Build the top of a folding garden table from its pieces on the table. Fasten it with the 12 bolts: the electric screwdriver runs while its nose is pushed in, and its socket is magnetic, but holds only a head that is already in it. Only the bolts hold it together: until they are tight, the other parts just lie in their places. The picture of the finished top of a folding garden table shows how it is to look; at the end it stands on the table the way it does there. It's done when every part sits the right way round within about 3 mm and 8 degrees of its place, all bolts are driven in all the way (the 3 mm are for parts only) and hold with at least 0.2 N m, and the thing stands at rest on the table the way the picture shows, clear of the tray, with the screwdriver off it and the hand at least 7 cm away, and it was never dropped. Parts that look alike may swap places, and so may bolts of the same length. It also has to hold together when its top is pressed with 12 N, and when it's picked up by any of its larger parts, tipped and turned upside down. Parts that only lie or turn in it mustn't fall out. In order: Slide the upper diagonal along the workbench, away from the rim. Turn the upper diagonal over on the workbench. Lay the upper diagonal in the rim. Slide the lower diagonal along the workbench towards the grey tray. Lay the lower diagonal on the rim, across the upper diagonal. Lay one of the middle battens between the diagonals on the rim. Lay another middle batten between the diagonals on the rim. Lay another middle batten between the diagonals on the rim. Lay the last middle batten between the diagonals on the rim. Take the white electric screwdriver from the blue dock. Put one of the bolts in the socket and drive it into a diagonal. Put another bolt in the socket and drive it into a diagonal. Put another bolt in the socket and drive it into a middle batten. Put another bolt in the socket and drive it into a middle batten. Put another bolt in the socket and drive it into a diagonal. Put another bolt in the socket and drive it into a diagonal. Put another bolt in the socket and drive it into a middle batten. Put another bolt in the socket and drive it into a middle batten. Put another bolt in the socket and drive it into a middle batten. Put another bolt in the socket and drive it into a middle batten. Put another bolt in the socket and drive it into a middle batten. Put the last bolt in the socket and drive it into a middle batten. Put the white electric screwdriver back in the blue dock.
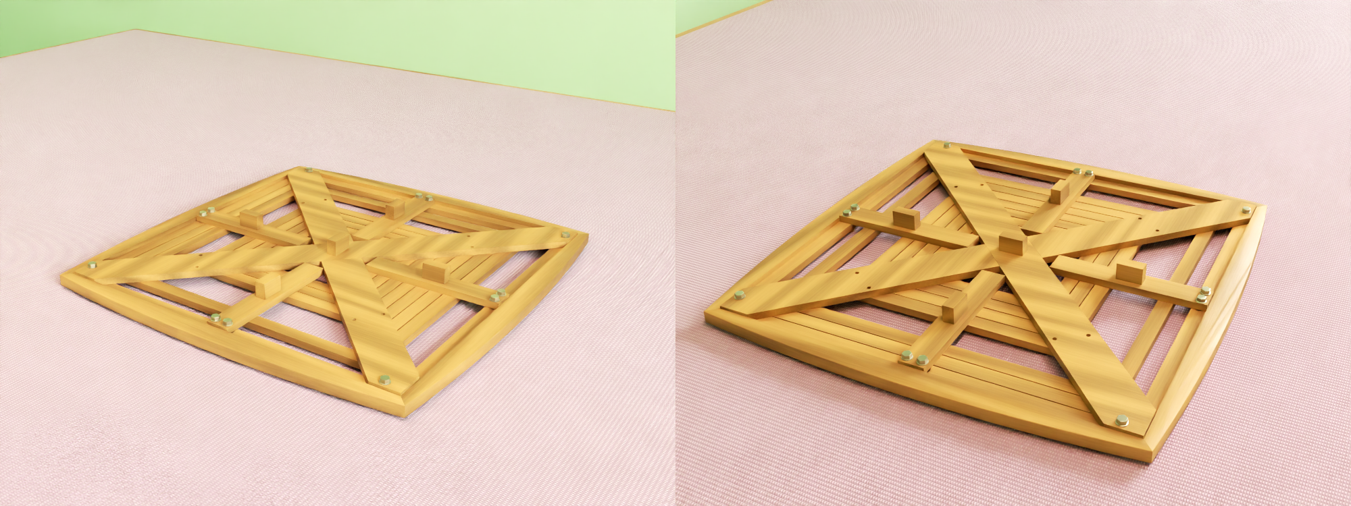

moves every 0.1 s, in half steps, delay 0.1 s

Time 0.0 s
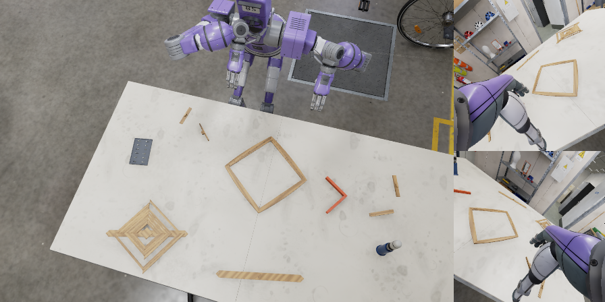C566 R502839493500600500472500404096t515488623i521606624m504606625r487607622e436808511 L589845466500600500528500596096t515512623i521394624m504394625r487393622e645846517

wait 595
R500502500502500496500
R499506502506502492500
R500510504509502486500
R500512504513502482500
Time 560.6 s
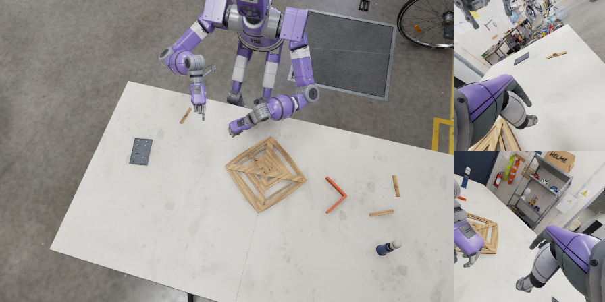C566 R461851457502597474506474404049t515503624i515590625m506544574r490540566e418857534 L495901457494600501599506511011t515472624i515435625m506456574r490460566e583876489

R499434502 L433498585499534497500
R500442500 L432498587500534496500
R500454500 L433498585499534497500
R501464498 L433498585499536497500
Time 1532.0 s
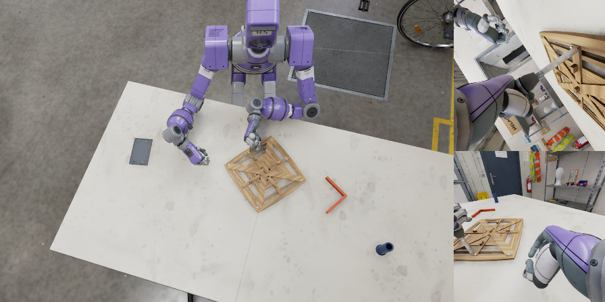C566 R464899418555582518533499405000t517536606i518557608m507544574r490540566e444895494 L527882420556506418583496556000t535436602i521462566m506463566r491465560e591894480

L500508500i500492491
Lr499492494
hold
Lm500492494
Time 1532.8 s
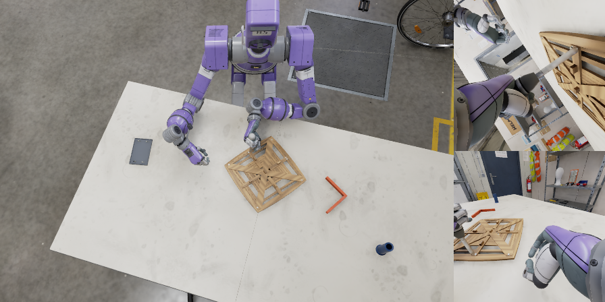C566 R464899418555582518533499405000t517536606i518557608m507544574r490540566e444895494 L527883420556506418583497556000t535436602i520462566m505462566r490465560e591894480

hold
Li501492491
hold
hold
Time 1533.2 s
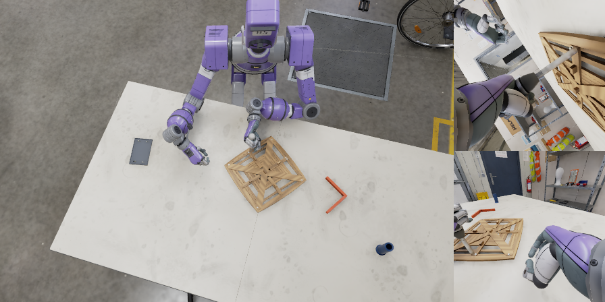C566 R464899418555582518533499405000t517536606i518557608m507544574r490540566e444895494 L527883420556506418583497556000t535436602i520462566m505462566r491465560e591894480

hold
L500508500
Lr499492494
hold
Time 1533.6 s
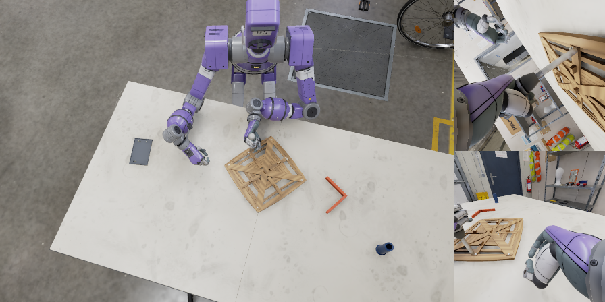C566 R464899418555582518533499405000t517536606i518557608m507544574r490540566e444895494 L527883420556506418583497556000t535436602i520462567m505462566r491465560e591894480

hold
Lm501492494
hold
hold
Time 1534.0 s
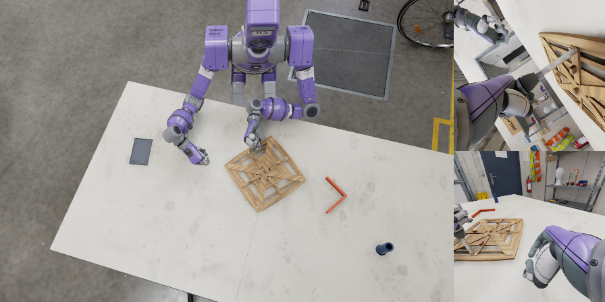C566 R464899418555582518533499405000t517536606i518557608m507544574r490540566e444895494 L527883420556506418583496556000t535436602i520462567m506462566r490465560e591894480

hold
Lm500492494
L502508501
hold
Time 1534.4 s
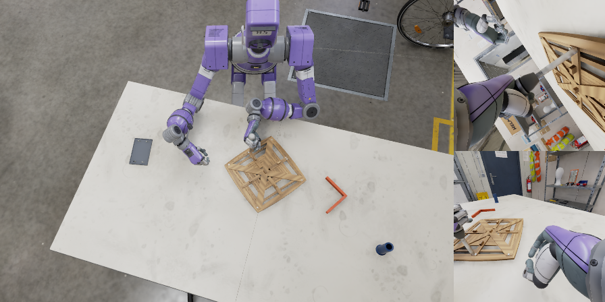C566 R464899418555582518533499405000t517536606i518557608m507544574r490540566e444895494 L527883420557506418582496557000t535436602i520462566m506462566r490465560e591894480

L500506500
hold
hold
hold
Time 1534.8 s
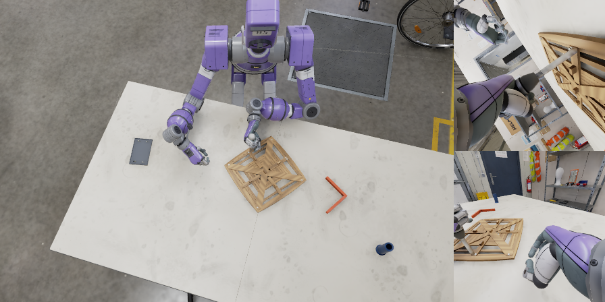C566 R464899418555582518533499405000t517536606i518557608m507544574r490540566e444895494 L527883420556506418583497556000t535436602i520462567m506462566r490465560e591894480

Lm499492494
hold
hold
Li502492492e420594688
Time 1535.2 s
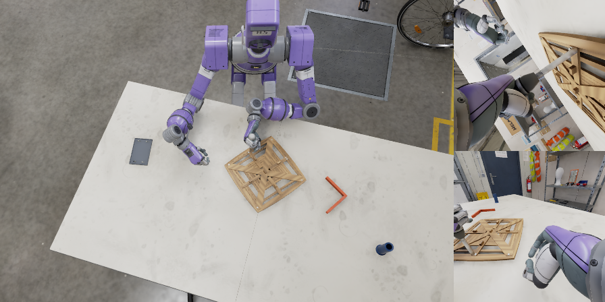C566 R464899418555582518533499405000t517536606i518557608m507544574r490540566e444895494 L527883420556506418583497556000t535436602i520462567m505462566r490465560e591894480

hold
hold
hold
Li501492491m500492494
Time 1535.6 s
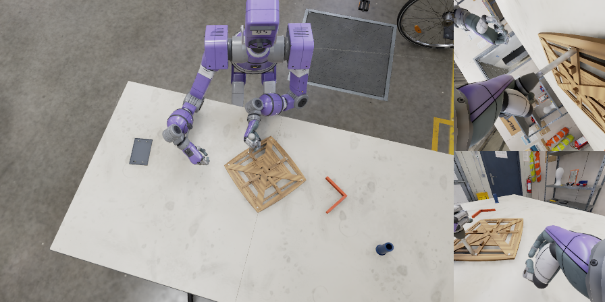C566 R464899418555582518533499405000t517536606i518557608m507544574r490540566e444894494 L527883420557506418582496557000t535436602i521462567m505463566r490465560e580906503

hold
L502506501
hold
Li500492491
